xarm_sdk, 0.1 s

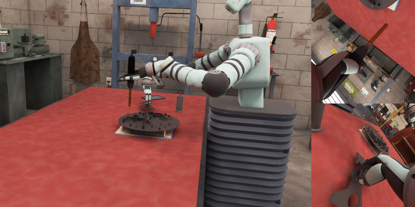R 556 -227 35, 1 0 -100, -21 98 0, 13, tips 13 26 104, 20 53 105, 5 50 105. L 566 340 280, 76 64 -16, -60 77 21, 0, tips 15 -58 96, 18 -62 106, 4 -31 101. Base. Camera 217 1551 501, 16 -96 -25, -98 -17 5
right.set_servo_cartesian([555.6, -227.3, 34.7, -179.8, 0.3, -168.0])
right.set_gripper_position(134)
right.move_thumb(12.8, 26.3, 104.2)
right.move_index(20.5, 52.9, 105.3)
right.move_middle(4.9, 50.3, 104.9)
left.set_servo_cartesian([566.3, 339.7, 280.5, 126.1, 74.7, 165.2])
left.set_gripper_position(0)
left.move_thumb(14.5, -58.0, 95.9)
left.move_index(17.5, -62.0, 105.5)
left.move_middle(4.3, -31.2, 101.1)
base.move(0.0, 0.0, 0.0)

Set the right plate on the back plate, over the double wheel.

right.set_servo_cartesian([555.5, -227.4, 34.8, -179.8, 0.3, -168.0])
right.set_gripper_position(97)
right.move_thumb(12.8, 28.3, 104.0)
right.move_index(19.9, 51.3, 105.5)
right.move_middle(4.9, 49.9, 104.4)
left.set_servo_cartesian([566.6, 340.2, 294.6, 126.7, 74.6, 165.8])
left.move_thumb(18.5, -78.0, 79.9)
left.move_index(17.0, -53.6, 103.9)
left.move_middle(4.4, -27.2, 99.1)
base.move(0.0, 0.2, 0.0)
